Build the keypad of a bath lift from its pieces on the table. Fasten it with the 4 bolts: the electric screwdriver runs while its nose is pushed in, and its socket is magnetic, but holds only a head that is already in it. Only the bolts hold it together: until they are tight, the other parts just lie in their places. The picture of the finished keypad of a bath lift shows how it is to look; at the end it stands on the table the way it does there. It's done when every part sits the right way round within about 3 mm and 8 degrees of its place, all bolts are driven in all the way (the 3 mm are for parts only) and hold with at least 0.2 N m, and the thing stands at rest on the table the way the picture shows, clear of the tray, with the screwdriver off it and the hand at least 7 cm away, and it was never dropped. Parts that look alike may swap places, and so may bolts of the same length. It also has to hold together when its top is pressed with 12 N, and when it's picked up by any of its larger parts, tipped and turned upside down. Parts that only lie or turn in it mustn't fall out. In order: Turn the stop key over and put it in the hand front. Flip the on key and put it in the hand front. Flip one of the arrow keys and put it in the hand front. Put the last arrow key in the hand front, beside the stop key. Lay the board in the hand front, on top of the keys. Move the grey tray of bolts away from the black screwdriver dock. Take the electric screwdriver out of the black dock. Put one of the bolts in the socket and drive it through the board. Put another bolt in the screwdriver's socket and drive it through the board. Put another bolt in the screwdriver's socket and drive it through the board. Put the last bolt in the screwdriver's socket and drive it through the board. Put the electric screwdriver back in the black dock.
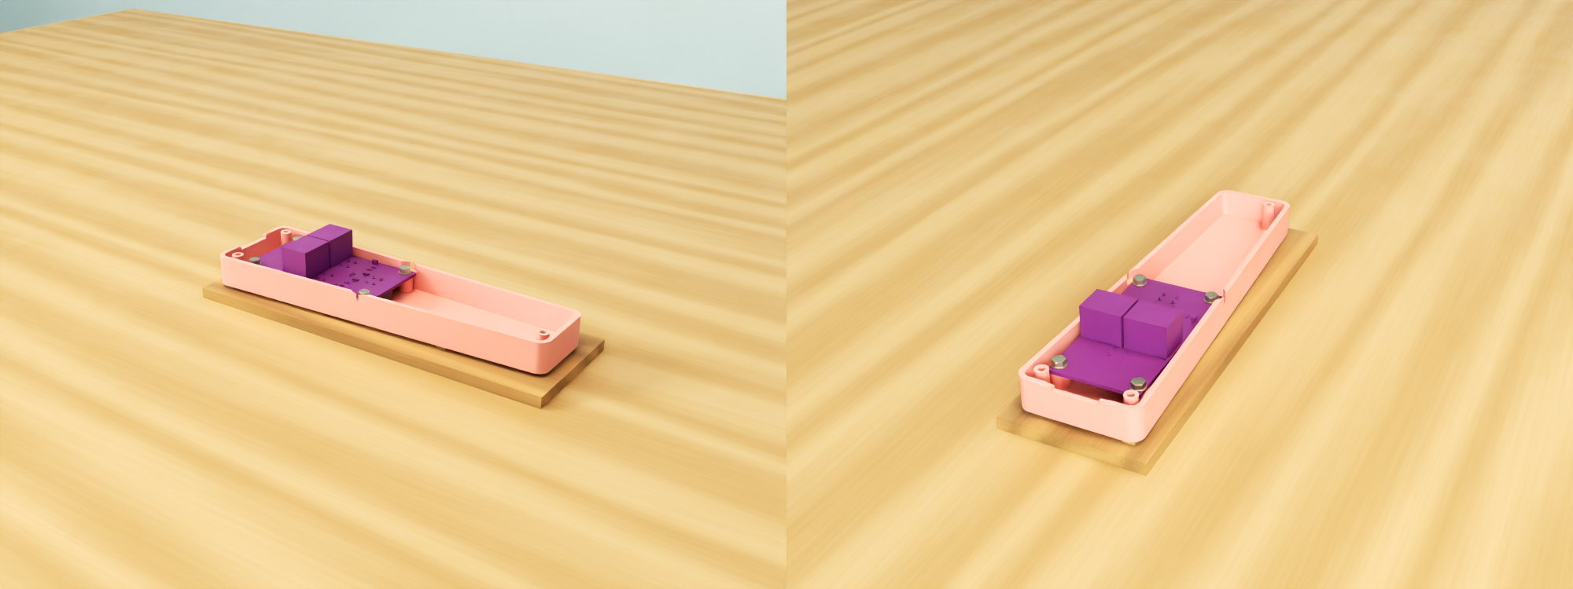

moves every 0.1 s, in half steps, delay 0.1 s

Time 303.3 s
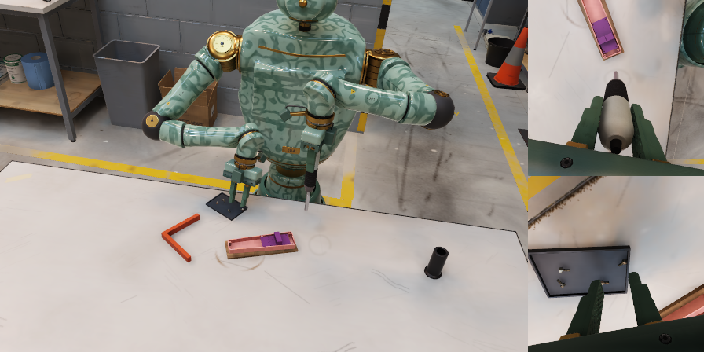C538 R489740519484595474589502454030e426689549 L539680487499600501543499590030e610637493

hold
hold
hold
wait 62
R500496500500496500497
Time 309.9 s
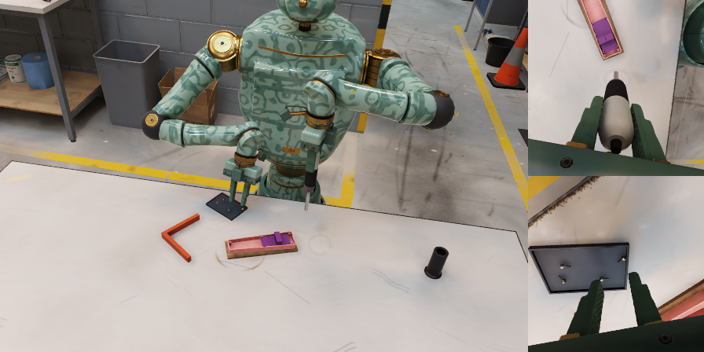C538 R489740519484595474589503454030e426689549 L539680487499600501543499590030e610637493

R500494500504490501507
R498488498509480502500
R495482495513468503500
R492480493515458503495
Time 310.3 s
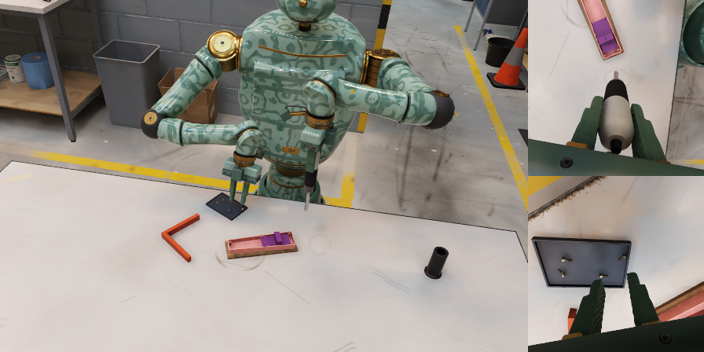C538 R489738518486596477594506467027e425686548 L539680487499600501543499590030e610637493

R493482495519450504500
R493486495521446502500
R492490493518446500500
R491498494518446500500
